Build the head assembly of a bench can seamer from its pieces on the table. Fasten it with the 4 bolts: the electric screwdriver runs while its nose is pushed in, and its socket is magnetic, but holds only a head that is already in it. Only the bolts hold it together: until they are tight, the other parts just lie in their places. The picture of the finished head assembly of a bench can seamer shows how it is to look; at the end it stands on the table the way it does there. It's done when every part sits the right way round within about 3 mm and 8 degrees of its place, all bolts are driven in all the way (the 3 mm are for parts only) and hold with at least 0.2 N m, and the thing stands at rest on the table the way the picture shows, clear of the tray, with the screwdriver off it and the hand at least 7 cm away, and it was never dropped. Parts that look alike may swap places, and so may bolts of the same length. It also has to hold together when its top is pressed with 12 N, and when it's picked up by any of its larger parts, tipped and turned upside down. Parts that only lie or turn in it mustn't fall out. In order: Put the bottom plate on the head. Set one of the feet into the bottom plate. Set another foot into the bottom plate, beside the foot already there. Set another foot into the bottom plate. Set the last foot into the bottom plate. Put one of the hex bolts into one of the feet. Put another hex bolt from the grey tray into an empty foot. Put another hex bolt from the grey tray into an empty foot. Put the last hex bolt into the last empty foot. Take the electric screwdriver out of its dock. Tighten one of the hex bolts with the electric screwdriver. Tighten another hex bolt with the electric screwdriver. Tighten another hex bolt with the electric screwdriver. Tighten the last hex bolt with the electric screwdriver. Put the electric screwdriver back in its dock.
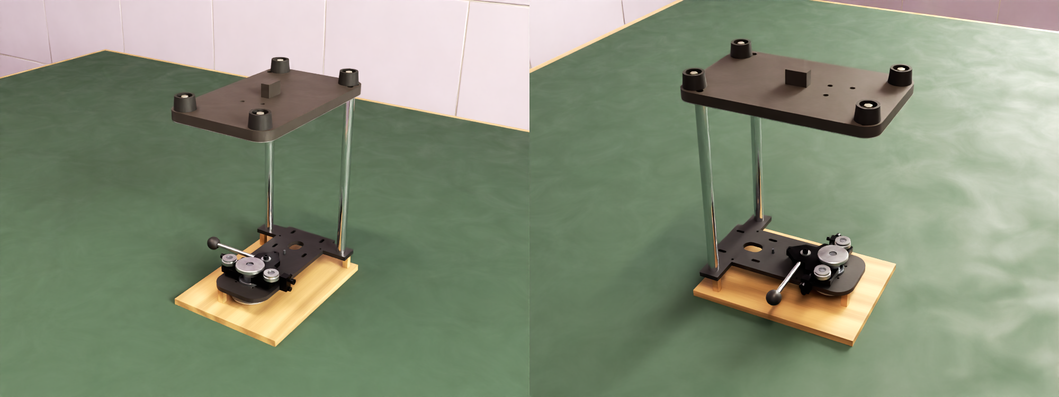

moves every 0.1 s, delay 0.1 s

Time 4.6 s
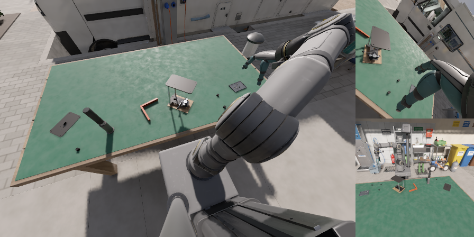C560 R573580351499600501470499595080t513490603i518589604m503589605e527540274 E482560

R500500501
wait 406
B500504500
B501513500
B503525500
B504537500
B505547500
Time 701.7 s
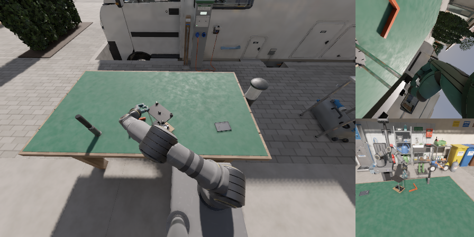C555 R457647375568542560431511571000t514534590i516544592m505537559e491579284 E501555

R501499499508500498500
R501499499507500498500
R501500499506500499500
hold
hold
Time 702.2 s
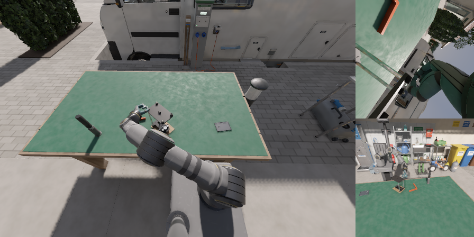C555 R457647375569535563431506572000t514534590i516544592m505537559e489582282 E501555

R501500500501500500500
hold
hold
hold
hold
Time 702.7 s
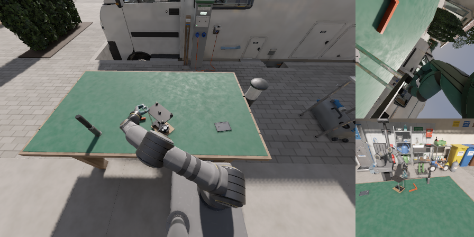C555 R457647374569534564431504572000t514534590i516544592m505537559e489582281 E501555

hold
hold
hold
hold
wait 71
R502499500
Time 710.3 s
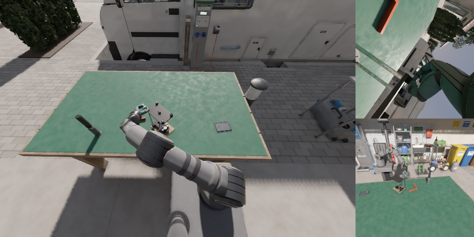C555 R457647374569534564431505572000t514534590i516544592m505537559e489582281 E501555

hold
hold
R502500500
hold
hold
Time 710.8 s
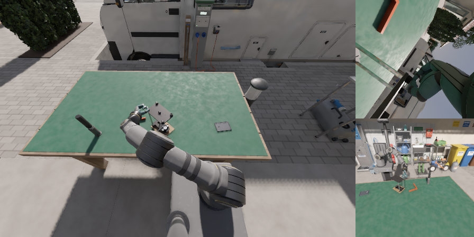C555 R457647374569534564431505572000t514534590i516544592m505537559e489582281 E501555

hold
hold
hold
R501499500
hold
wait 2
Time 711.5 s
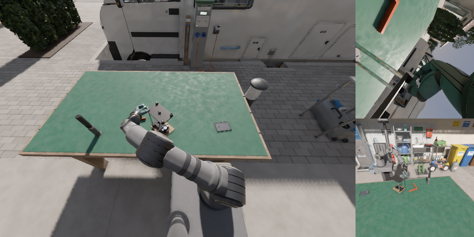C555 R457647374569534564431505572000t514534590i516544592m505537559e489582281 E501555

hold
hold
hold
hold
hold
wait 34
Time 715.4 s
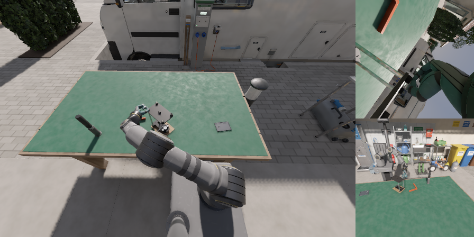C555 R457647374569534564431505572000t514534590i516544592m505537559e489582281 E501555

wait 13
Ri500499500
Rt500499500i500501500
Rt500498500i500502500
Rt500497500i500503500
Rt500496500i499503500
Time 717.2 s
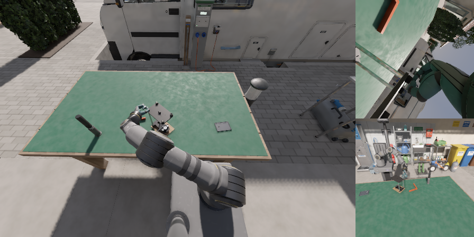C555 R457647374569534564431505572000t514533590i516545592m505537559e489582281 E501555

Rt500498500i499503500
hold
Ri500503500m500500501
Rt500499500i500502500m500500502
hold
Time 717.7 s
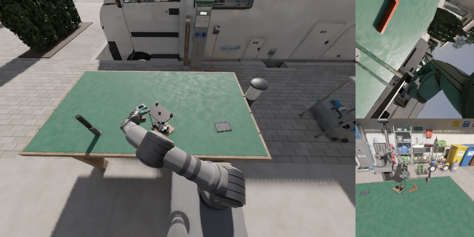C555 R457647374569534564431505572000t514530590i515549592m505537560e489582281 E501555

Rm500500502
hold
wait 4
R501499499
R500499498
R498497496
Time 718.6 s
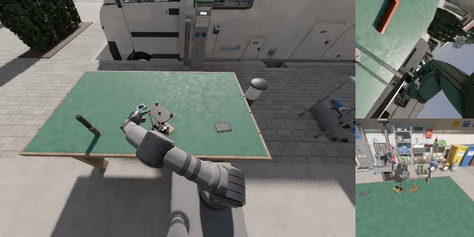C555 R457647374569534564431505572001t514529590i515550592m505537562e489582281 E501555

R496494495
R495491494
R495490494
R496491495
R497493497
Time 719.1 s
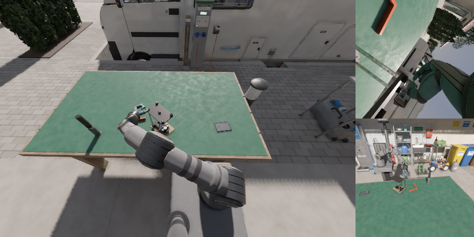C555 R455645372569534564431505572001t514529590i515550592m505537562e489581280 E501555

R499495498
hold
hold
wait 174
R501498501
R501495501
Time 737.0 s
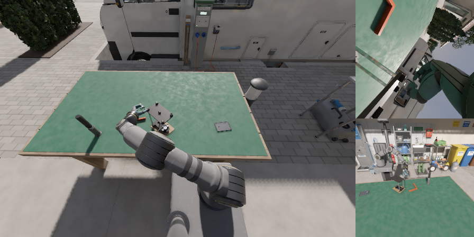C555 R454643371569534564431505572001t514529590i515550592m505537562e490580279 E501555

R501489502
R501481501
R501472501
R501464501
R501459501
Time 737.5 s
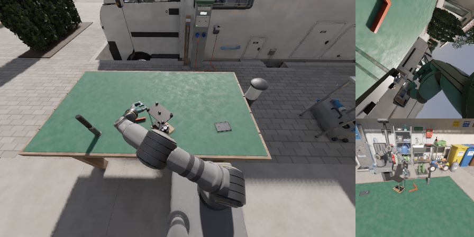C555 R454637371569534564431505572001t514529590i515550592m505537562e491577279 E501555

R501456501
R501457500
R501460499
R500466499
R500474499
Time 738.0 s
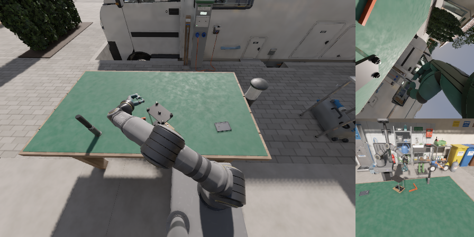C555 R454621371569534564431505572001t514529590i515550592m505537562e496570278 E501555

R501482499
hold
hold
hold
hold
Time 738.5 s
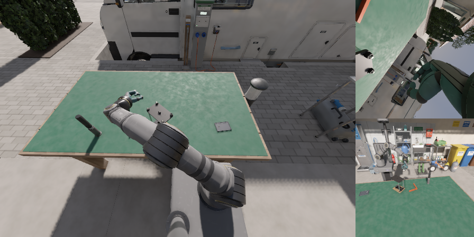C555 R454616371569534564431505572001t514529590i515550592m505537562e498567278 E501555

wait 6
R505502503499501499500
R513506508497503497500
R525513514493506494500
R538520520489509492500
R552528524484511490500
R564535527480513488500
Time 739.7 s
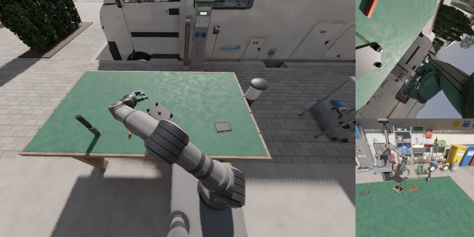C555 R462620375575534557436514576001t514529590i515550592m505537562e498568280 E501555

R576541528475515487500
R587546526470516488500
R596551521464516490500
R602554515460515494500
R605556507457514498500
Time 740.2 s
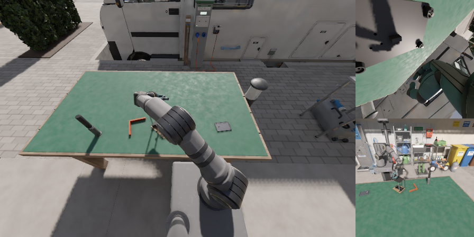C555 R493637384589536527457552574001t514529590i515550592m505537562e504571294 E501555

R605556500455512504500
R603555492454510511500
R598553486456508519500
R591549482460506527500e567514535
R583544480466504534500
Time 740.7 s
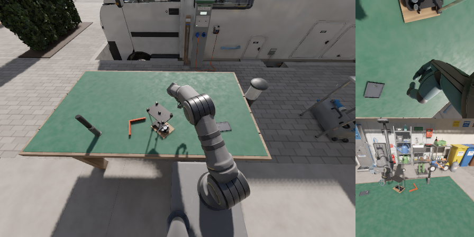C555 R532659381587549489459583538001t514529590i515550592m505537562e522576312 E501555

R575538480474503539500
R568532481482502542500e576514511
R562524484491502544500
R557518489500502543500e571513495
R553511493507502541500
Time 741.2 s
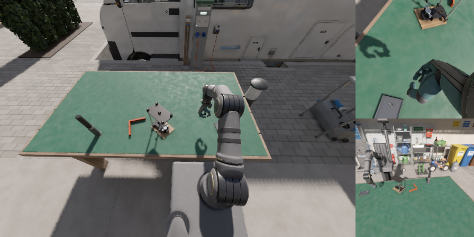C555 R551675373551579467421559518002t514529590i515550592m505537562e542582319 E501555

R550505497513503537500
R547501499517503533500e557511481
R544497501520504528500
R541494501520505522500
R536493502519505517500
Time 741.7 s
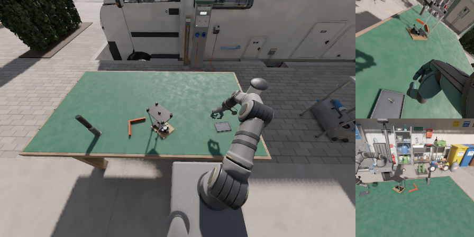C555 R568677372509598483405513528002t514529590i515550592m505537562e566587314 E501555

R530493501516504513500e525505484
R523495501513503509500
R515496501
hold
R503499500502501501500
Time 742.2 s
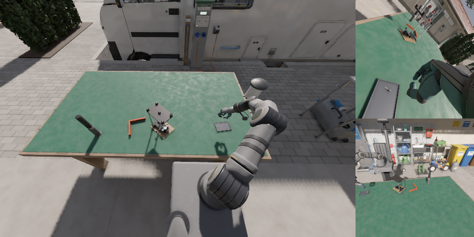C555 R577675373494600501406494533002t514529590i515550592m505537562e576589308 E501555

hold
hold
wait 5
Ri500499500
R500501501t500502500i500498499
R500503501t501504499i501496498m500500498
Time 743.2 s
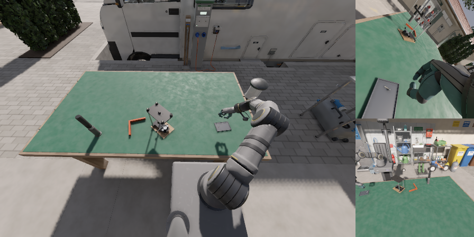C555 R578675373493600503406493533001t514529590i515550592m505537562e577589307 E501555

R500510501t501505498i501495497m500500497
R500519501t500499501i500501501m500500501
R500528501t500498501
R500534501i499503502
R500536501
